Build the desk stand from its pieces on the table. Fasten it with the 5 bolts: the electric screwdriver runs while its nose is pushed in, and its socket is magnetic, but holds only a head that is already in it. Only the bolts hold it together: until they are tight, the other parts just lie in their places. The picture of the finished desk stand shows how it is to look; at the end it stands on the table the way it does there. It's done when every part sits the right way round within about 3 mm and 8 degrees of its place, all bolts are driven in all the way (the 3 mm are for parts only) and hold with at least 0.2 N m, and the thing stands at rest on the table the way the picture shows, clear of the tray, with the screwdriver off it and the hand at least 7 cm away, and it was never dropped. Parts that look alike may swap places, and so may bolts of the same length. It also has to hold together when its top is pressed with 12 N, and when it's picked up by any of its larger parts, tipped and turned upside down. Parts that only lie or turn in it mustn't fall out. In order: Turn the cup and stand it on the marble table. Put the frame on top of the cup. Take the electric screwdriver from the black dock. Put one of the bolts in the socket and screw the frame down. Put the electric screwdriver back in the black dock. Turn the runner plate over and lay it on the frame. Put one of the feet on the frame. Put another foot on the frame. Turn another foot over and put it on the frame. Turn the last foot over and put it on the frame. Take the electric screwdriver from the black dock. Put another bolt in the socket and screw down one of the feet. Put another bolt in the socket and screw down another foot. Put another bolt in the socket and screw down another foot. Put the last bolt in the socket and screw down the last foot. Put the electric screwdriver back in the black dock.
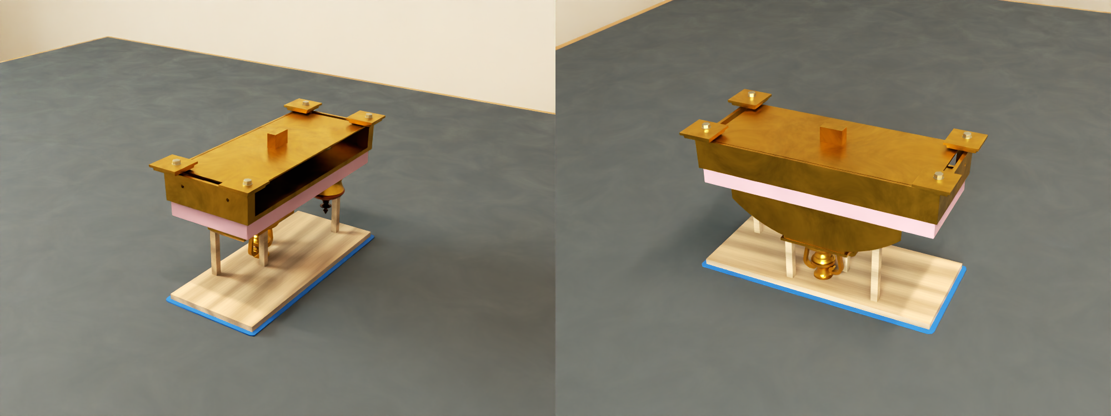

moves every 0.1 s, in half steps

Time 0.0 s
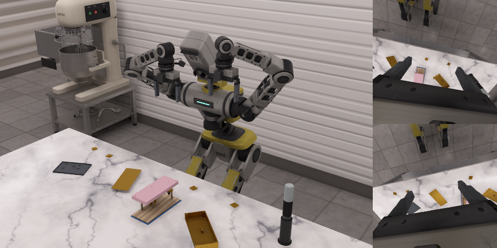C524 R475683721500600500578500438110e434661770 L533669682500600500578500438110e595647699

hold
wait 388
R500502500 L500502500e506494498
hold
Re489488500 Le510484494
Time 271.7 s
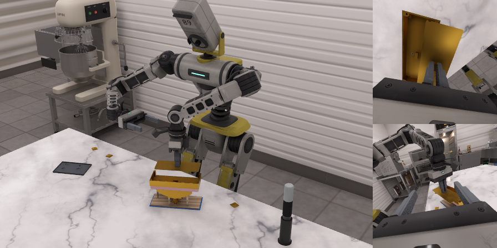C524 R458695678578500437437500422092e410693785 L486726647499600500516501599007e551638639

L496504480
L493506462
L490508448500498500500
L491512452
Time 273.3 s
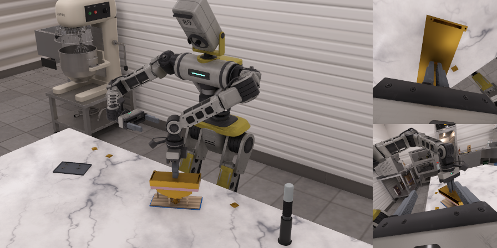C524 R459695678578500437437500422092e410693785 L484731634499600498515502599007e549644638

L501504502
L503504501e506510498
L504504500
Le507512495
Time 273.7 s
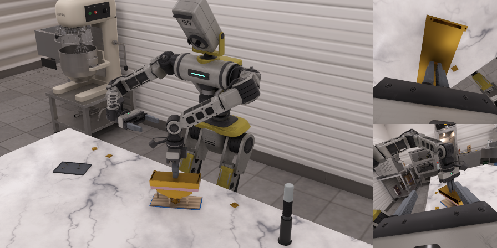C524 R458695678578500437437500422092e410693785 L485731634499600498515502599007e550645638

hold
hold
hold
hold
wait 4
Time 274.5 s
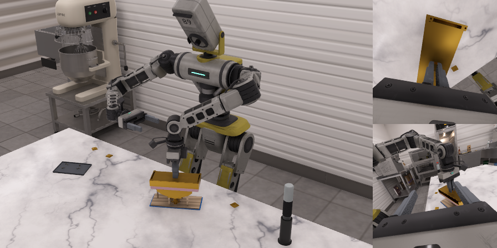C524 R458695678578500437437500422092e410692785 L485731634499600498515502599007e551646637

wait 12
L503504501
L500504504
L499504507
L499504507
L499504507
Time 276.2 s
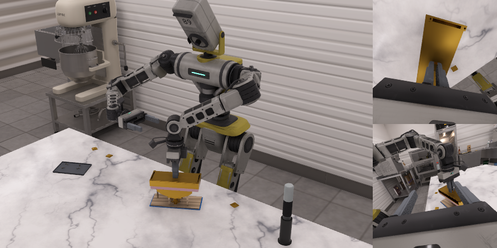C524 R458695678578500437437500422092e410692785 L485731635499600498515502599007e550646637

L499504507501500497500
L498504505503500497500
L495502504
hold
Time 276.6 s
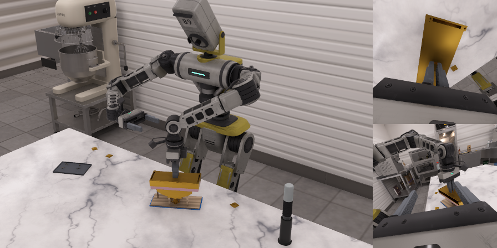C524 R459695678578500437437500422092e410692785 L485731635500600499515501599007e550646637

L494500502501500497500
hold
L494502502
L496504501501500502500
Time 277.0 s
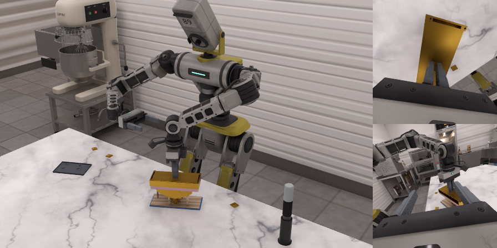C524 R459695678578500437437500422092e410692785 L485731634501600499515501599007e549646638

L497504503
L498504505501500502500
hold
L500504504503502501500
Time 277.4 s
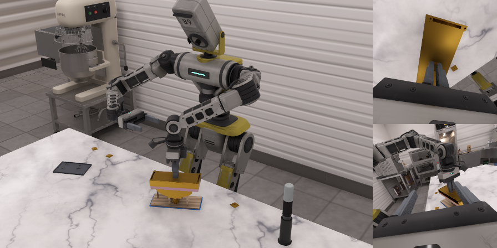C524 R458695678578500437437500422092e410692785 L485731635500600499514501599007e550646637

L499504503
L498504501503502503500
hold
L499504498501502502500
hold
L500506500500500500500
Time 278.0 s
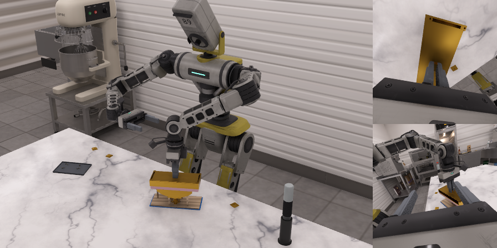C524 R458695678578500437437500422092e410692785 L485731634500600499515501599007e550646637

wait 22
L499504503
L497502503499500498500
L495502504
L494500502501500497500
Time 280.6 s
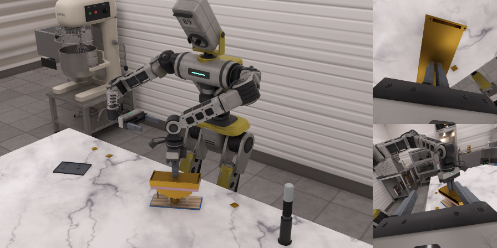C524 R459695678578500437437500422092e410692785 L485731634500600499515501599007e550646637

hold
L494500502
hold
L494502502
L495504504501500504500
L496504506
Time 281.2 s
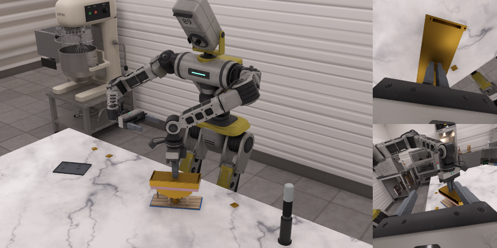C524 R459695678578500437437500422092e410692785 L485731634500600499515501599007e550646637

hold
L498502505503502501500
L497502503
hold
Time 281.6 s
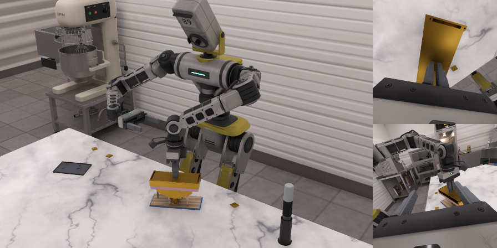C524 R458695678578500437437500422092e410692785 L485731635500600499515501599007e550646637

L496504501503504501500
hold
L499504503501502502500
L499504503500500500500
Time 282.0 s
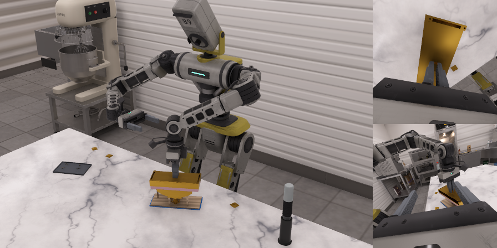C524 R458695678578500437437500422092e410692785 L485731634500600499515501599007e550646637

hold
hold
hold
hold
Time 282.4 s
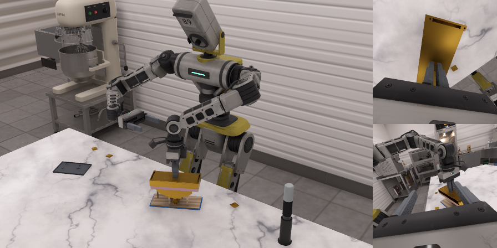C524 R458695678578500437437500422092e410692785 L485731634500600499515501599007e550646637

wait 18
L499502503
L499498503
L498496501
L498492501
L499494498
hold
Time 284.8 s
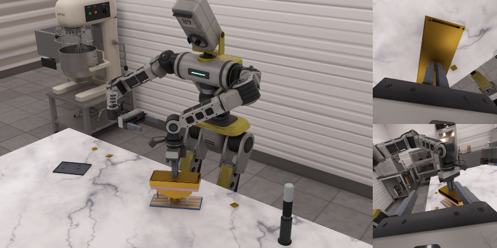C524 R458695678578500437437500422092e410692785 L484730635500600499515501599007e550646637

L499500498
L499502498
L500504500
L502504499
